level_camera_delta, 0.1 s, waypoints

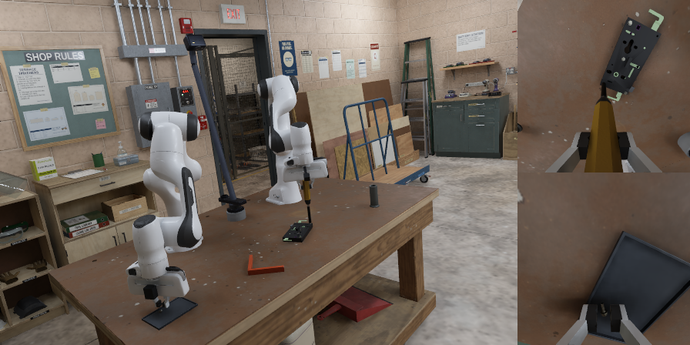R -394 615 1075, 0 100 0, 95 0 -30, 13. L 156 442 1626, 0 100 1, -100 0 2, 28. Camera 643, -3 21 98, 99 13 0

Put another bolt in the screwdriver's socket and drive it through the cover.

R500500500501500499500 L501506501500502499472
